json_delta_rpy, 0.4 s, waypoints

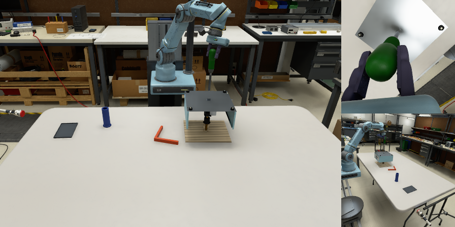R 636 202 444, 28 -25 -93, -65 -76 0, 34. Base. Camera 1881 -39 811, -87 4 -49, 4 100 1

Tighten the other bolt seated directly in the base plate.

{"arm": {"position": {"x": -38.8, "y": 60.1, "z": -4.9}, "rotation": {"roll": -0.2, "pitch": -0.4, "yaw": 0.0}, "grip": 0.01}}
